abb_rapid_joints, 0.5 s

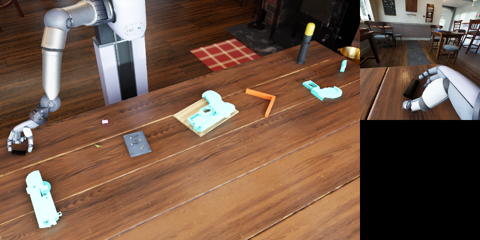R joints 119 39 -22 86 -125 -35 -145, 430 -612 13, 59 -39 -71, -55 -83 0, 42, tips 13 2 104, 13 76 105, 5 37 63, -9 34 56. Torso joints 686. Base. Camera 1420 -515 884, -64 38 -67, 50 87 1
MoveAbsJ [119.4,38.6,-22.1,86.4,-125.1,-35.2,-145.2], vmax, fine, tool0;
g_MoveTo 41.7;
Set_thumb [12.7,2.1,104.4];
Set_index [13.0,76.3,105.1];
Set_middle [5.2,36.7,62.5];
Set_ring [-8.6,33.7,55.7];
Set_torso [686.4];
Set_base [0.0,0.0,0.0];

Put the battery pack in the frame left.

MoveAbsJ [118.7,38.6,-21.7,86.1,-125.2,-35.3,-144.8], vmax, fine, tool0;
g_MoveTo 41.5;
Set_thumb [12.8,2.2,104.0];
Set_index [13.1,76.5,105.1];
Set_middle [5.2,36.7,62.6];
Set_ring [-8.6,33.6,55.8];
Set_base [0.0,-0.2,0.0];
